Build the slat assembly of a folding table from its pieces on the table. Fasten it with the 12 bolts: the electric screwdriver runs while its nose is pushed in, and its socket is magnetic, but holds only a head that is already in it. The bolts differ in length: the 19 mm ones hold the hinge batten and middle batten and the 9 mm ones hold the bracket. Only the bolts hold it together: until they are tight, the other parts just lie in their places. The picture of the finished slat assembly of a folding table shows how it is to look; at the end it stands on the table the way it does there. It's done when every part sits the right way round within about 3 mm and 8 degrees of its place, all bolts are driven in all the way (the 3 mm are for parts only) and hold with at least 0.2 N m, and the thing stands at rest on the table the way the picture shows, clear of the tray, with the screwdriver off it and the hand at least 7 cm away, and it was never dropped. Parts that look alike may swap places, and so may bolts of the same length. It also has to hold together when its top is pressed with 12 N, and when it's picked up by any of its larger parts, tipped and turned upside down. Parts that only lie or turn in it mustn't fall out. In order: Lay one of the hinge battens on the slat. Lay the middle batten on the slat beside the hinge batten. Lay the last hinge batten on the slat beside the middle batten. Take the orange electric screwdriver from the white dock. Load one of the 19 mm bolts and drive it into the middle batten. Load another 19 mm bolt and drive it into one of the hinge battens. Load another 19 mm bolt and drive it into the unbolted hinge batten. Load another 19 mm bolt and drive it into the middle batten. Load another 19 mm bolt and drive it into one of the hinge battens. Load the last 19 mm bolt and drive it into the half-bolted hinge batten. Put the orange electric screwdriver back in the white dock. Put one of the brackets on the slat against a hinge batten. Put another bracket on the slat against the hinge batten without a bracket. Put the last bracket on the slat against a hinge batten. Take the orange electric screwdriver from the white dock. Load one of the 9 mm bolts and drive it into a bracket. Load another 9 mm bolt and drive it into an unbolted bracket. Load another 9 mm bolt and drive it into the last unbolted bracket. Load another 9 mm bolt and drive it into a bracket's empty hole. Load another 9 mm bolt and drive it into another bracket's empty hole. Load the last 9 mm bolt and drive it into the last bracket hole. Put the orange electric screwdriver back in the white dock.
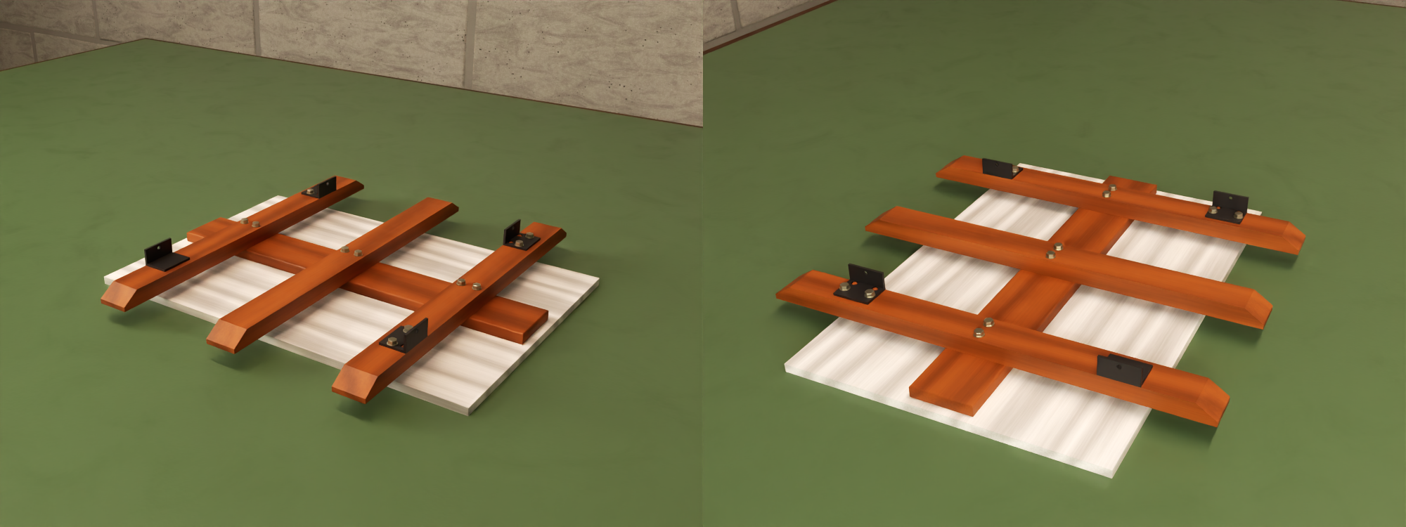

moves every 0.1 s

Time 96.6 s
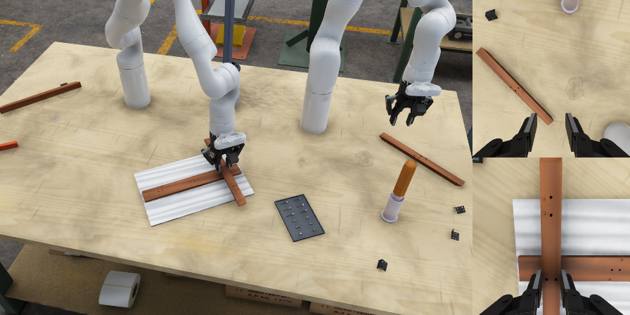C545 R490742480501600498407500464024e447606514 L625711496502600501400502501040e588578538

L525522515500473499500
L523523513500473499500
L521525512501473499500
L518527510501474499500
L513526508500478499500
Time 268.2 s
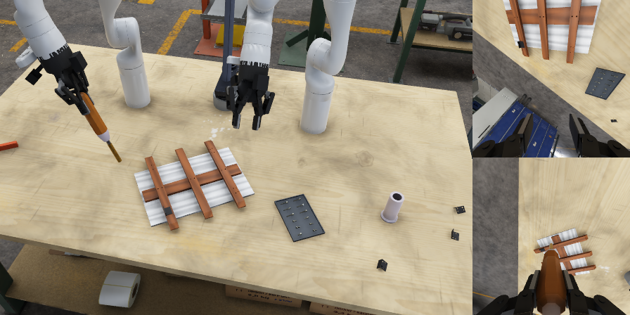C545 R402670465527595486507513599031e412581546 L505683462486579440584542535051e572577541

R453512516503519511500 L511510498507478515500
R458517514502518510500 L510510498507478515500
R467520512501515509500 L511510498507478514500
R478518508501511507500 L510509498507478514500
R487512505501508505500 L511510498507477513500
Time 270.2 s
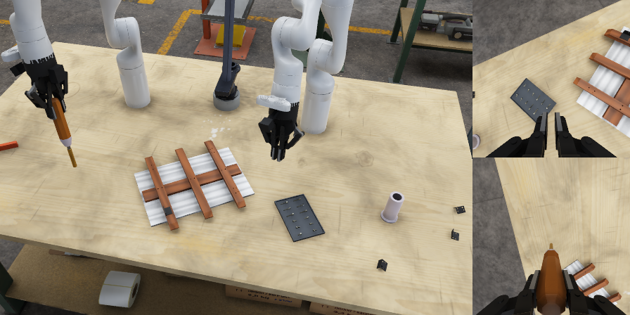C545 R380681472503599485537513592031e413579551 L526704454494594465417515554009e564577530

L508510496506474508500
L509511497505474507500
L509511498505475507500
L508512499506475507500
L508511497505474506500
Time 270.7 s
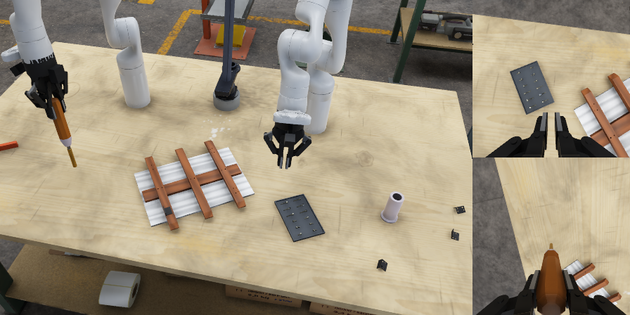C545 R380681472503599485537513592031e413579551 L532710452496596474400497504009e561578523

L508511497505473506500
L508511498505473506500
L509511497505473505500
L508511497505474504500
L507511497505474504500
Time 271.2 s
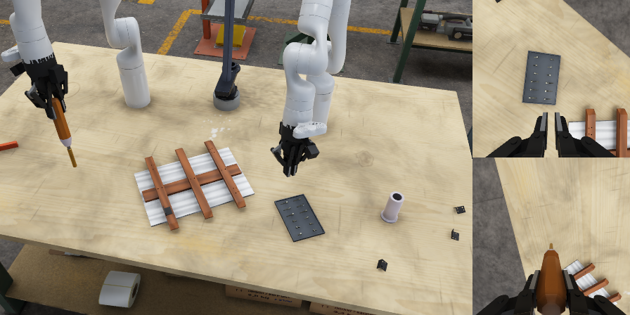C545 R380681472503599485537513592031e413579551 L537716450497598482412489454009e556580515

L507512497505474504500
L508512497505473504500e487506486
L508512497504473503500
L507512498504473503500
L506512498504473502500
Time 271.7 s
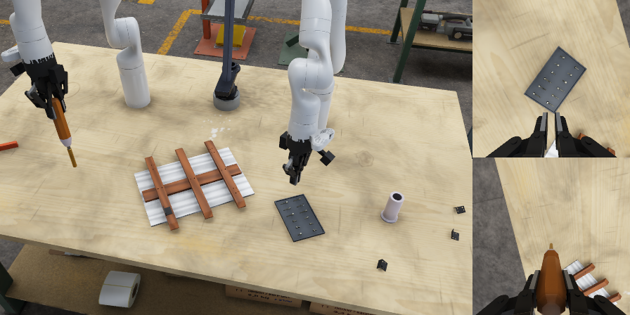C545 R380681472503599485537513592031e413579551 L542723450498599489446490416009e550583508

L506512497505473502500
L506513498505473502500
L506513498504473501500
L504513498504473501500
L504514498504473501500
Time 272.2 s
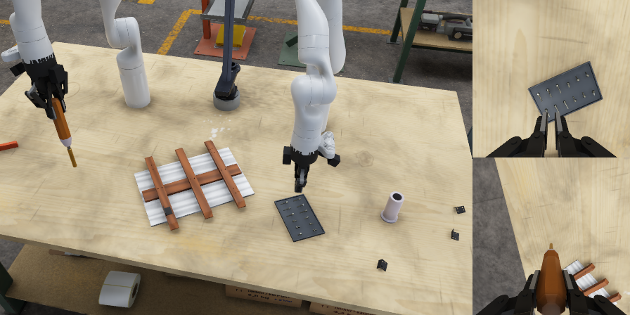C545 R380681472503599485537513592031e413579551 L545730449499600496495496400009e543588499

L504514499504474500500
L503515499503478500500
L502516499502483500500
L502517500502489500500
L501516500501495500500
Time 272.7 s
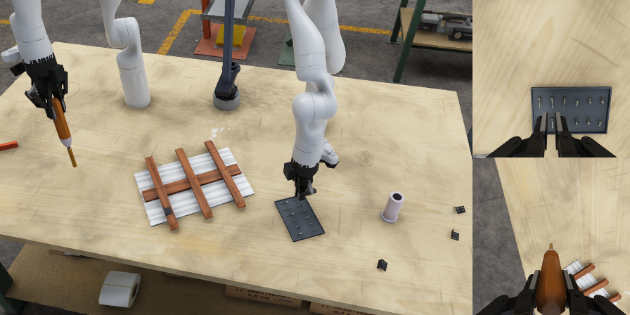C545 R380681472503599485537513592031e413579551 L546738449499600501532502405009e536594490

L501512501500498500500
L500507501
L499503500
hold
hold
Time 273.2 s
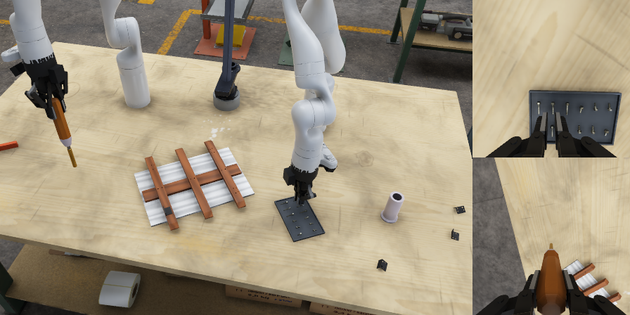C545 R380681472503599485537513592031e413579551 L546742449499600501533502406009e536596487

hold
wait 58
L500502500
L500504499
L501507499
L501508498
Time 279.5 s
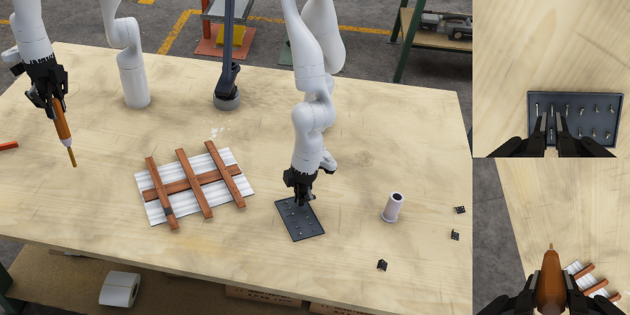C545 R380681472503599485537513592031e413579551 L546744449499600501533502406009e536597486

L501508499500499500500
L500506499
L500505500
L500503500
L500502500
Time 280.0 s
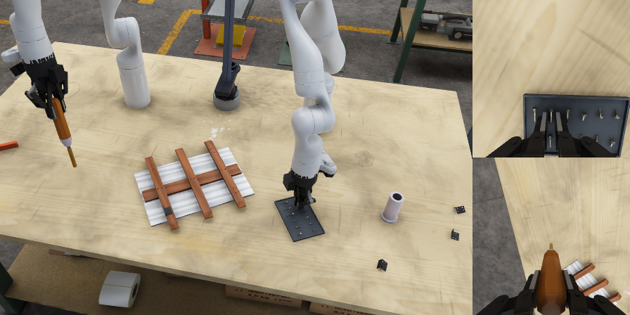C545 R380681472503599485537513592031e413579551 L546747448499600501534502406009e535599483

L500502500
hold
L500501500
hold
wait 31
L500501500500500500495
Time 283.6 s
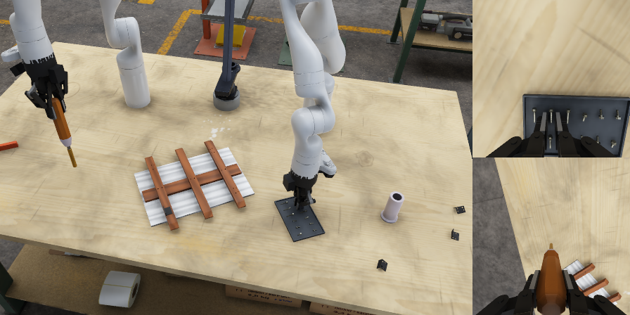C545 R380681472503599485537513592031e413579551 L546748448499600501534502406009e536599483

L500501500500500500495
L500501500500500500495
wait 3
L500500500
L500499500
L500498500
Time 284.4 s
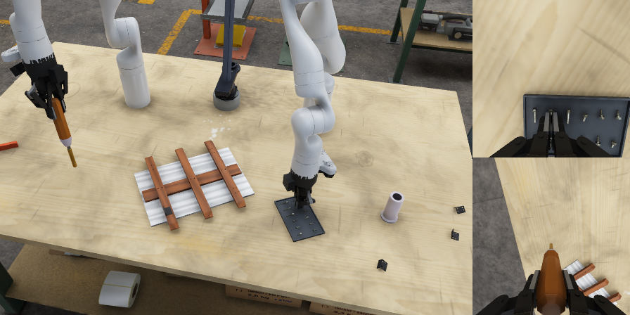C545 R380681472503599485537513592031e413579551 L546747448499600502534502406002e535599483

L500494500
L500491500
L500489500
L500490500
L500492499
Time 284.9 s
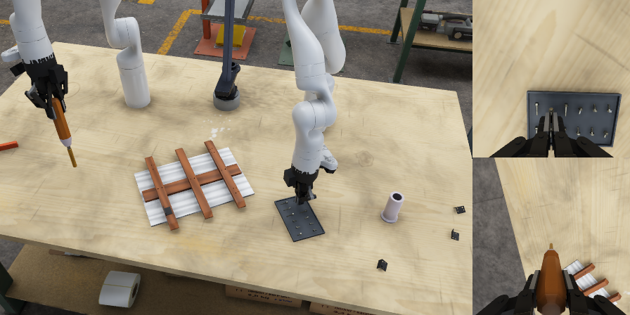C545 R380681472503599485537513592031e413579551 L546743448499600501534502406002e536597486

L500495500
hold
hold
hold
L500500500
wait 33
R503496501499500500500 L500497500500498501500
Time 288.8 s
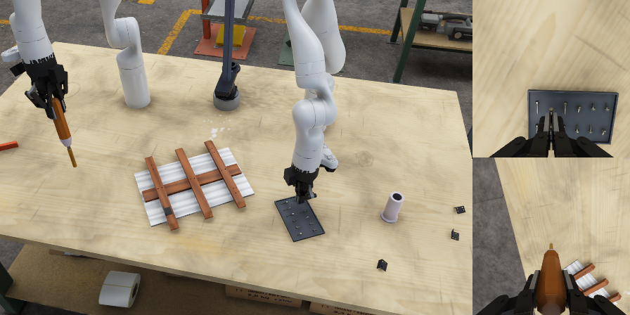C545 R380681472503599485537513592031e413579551 L546742448499600501534502406002e536596487

R507491502499499499500 L499492500501495502500
R517484505498497499500 L499482500502490504500
R526478508497496498500 L499473501503485506500
R537478511496495498500 L499465501504481508500
R544480513496494498500 L499460501506478509500
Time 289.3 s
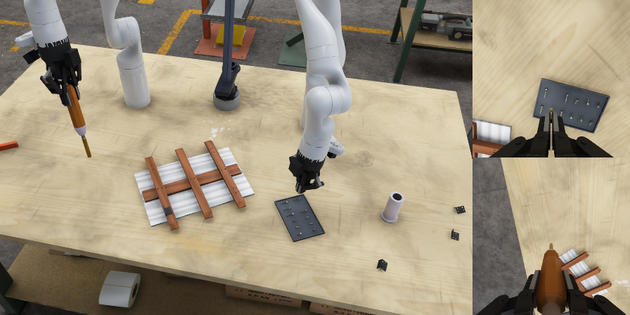C545 R391673476506598481533516593031e410577564 L546731449489599504553509416002e541591494

R550485514497494498500 L498458502507476509500
R551488515496494497500 L497459504508476509500
R552492515496494497500 L496459505509477509500
R552493515496494498500 L496459505510477508500
R553496515496493498500 L495459507511477508500
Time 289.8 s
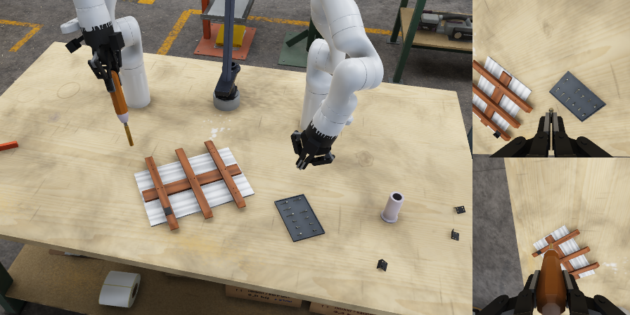C545 R419667483512596475523522595031e402577581 L544708452471595509581529449002e549585503

R554497514495494497500 L494460510511477508500
R553499514496494497500e487502508 L492463514512478508500
R553499514496494498500 L490467517513479508500
R553500513495494498500 L489477520514479508500
R554502513495494497500 L488488521515479507500
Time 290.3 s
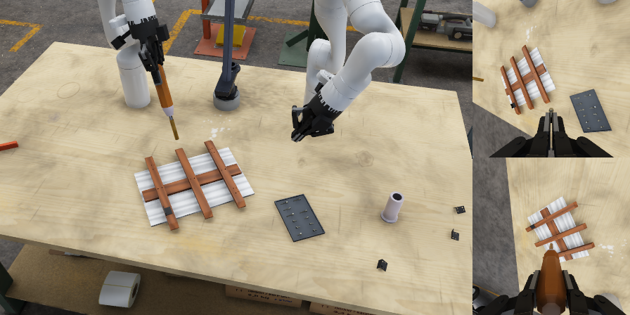C545 R450667491519593468512530595031e397577585 L539689461452587514587549498002e554581512

R554504512495494497500 L488504522516479507500
R554505512495494498500 L489517521516480507500
R553506512495494498500 L491529518517481506500
R553507511495495498500 L492535514517481506500
R553509510495495498500 L494538510518482506500
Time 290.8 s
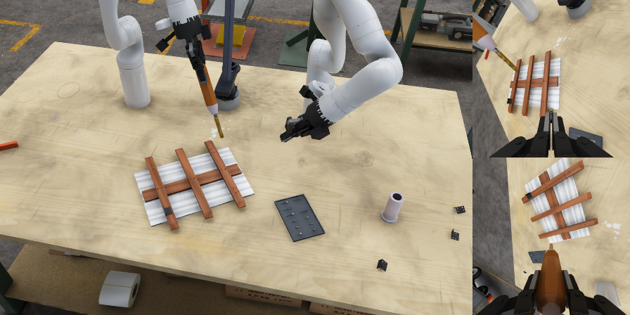C545 R479671497525589462504538592031e402577579 L533701470437575519574551544002e552585501

R553510508495494499500 L496540508518482506500
R551514505495494499500 L497541506519483505500
R549519502494495498500 L497541505520484505500
R541523498495496498500 L498539503519485505500
R534525495496496499500 L499535502517487504500
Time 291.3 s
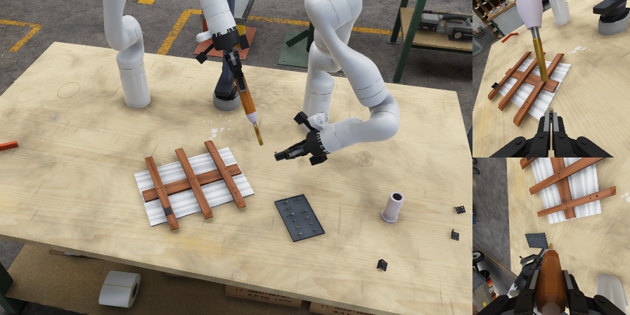C545 R505681498531585457497546589031e416577568 L531723472425562522552534579002e551606468

R523522492497497499500 L499527502513490503500
R514519492e522504492 L500518502509493502500
R506511492 L500509501
R502506494 L500503500501499500500
hold
